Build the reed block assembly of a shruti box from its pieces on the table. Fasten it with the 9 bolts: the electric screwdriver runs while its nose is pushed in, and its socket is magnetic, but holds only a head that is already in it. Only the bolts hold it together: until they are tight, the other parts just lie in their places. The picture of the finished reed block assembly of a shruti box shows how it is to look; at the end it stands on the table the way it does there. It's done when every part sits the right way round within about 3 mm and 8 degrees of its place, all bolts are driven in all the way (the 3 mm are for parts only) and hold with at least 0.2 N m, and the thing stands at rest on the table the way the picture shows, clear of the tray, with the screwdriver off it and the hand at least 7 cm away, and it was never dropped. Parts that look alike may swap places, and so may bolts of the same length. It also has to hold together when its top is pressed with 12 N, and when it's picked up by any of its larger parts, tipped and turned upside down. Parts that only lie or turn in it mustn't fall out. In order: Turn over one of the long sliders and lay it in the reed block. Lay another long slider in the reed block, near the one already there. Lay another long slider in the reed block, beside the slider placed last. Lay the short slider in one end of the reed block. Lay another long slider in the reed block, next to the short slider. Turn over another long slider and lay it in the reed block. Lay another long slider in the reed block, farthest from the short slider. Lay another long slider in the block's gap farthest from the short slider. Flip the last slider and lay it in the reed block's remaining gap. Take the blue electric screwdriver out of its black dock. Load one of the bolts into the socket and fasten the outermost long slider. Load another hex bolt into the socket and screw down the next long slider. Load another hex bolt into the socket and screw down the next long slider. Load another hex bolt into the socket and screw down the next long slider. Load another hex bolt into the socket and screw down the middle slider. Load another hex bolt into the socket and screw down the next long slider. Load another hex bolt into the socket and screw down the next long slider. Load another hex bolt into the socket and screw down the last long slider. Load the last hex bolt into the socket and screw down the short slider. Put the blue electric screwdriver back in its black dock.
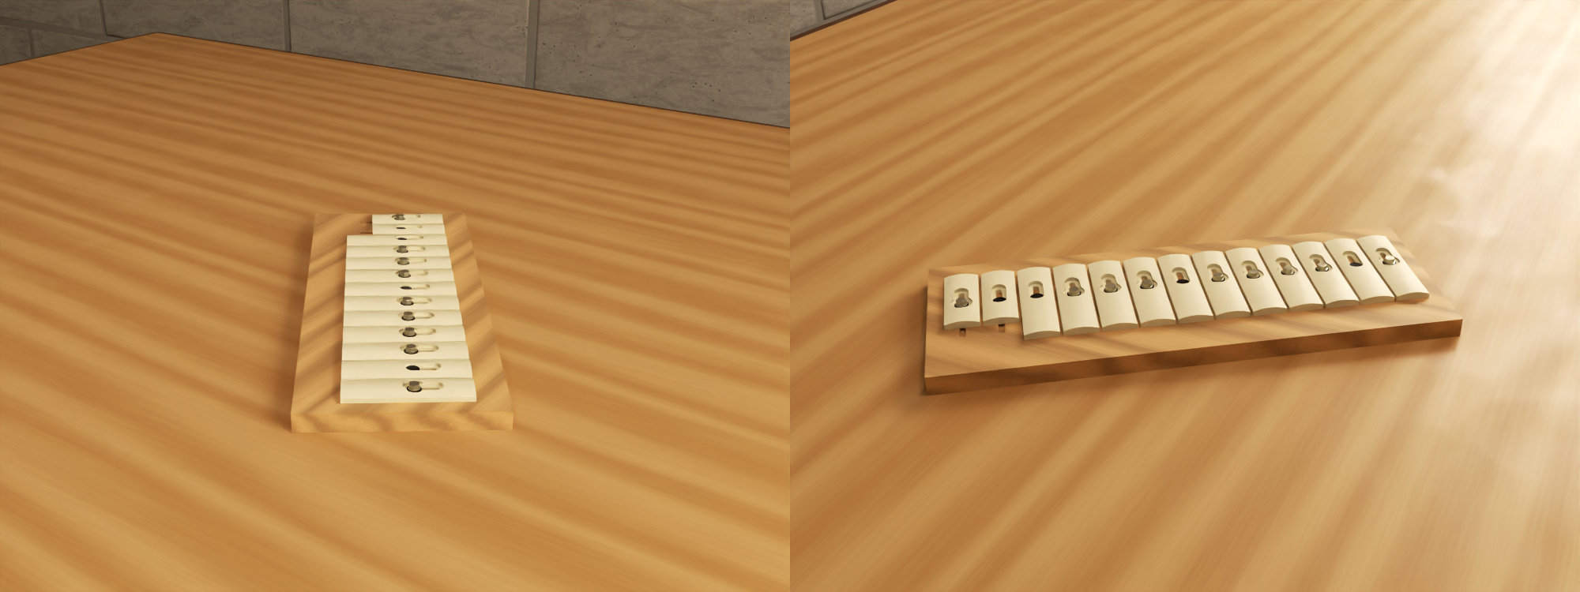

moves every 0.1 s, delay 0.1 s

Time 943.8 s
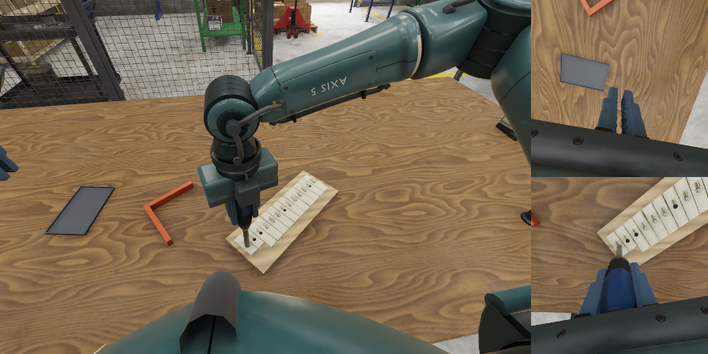C546 R492590312500600499591500541029e564514319 L403563313501600500499500400008e371536250

hold
hold
hold
hold
hold
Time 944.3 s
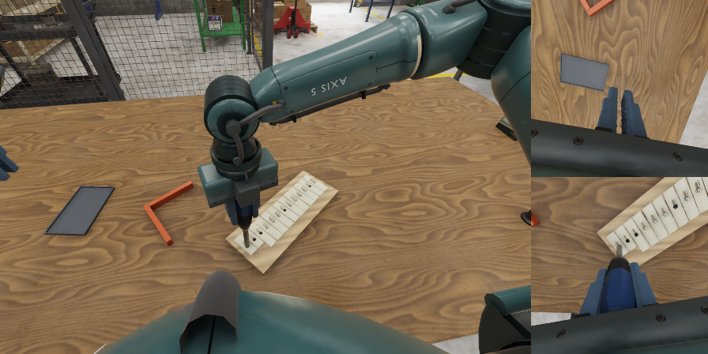C546 R492590312500600499591500541029e564514319 L403563313501600500499500400008e371536250

hold
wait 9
R500503501
R500504501
hold
R500504500
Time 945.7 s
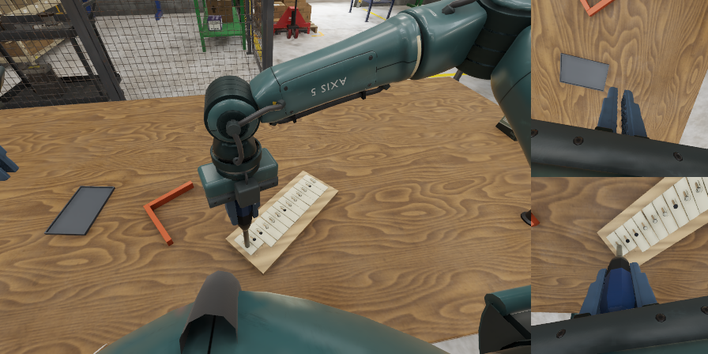C546 R492590312500600499591500541029e564515320 L403563313501600500499500400008e371536250

hold
hold
hold
R500504501
hold
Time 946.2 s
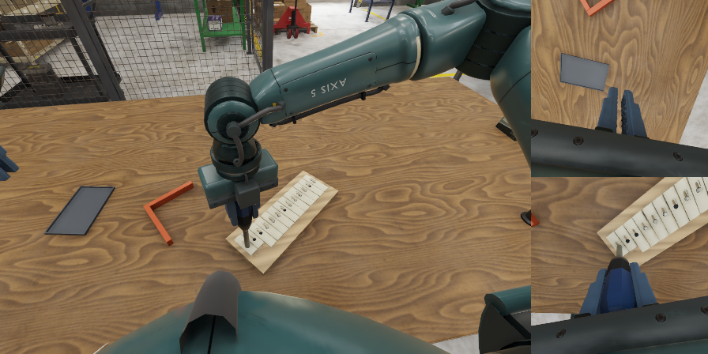C546 R492590312500600500591500541029e564515320 L403563313501600500499500400008e371536250

R500504500
hold
hold
hold
hold
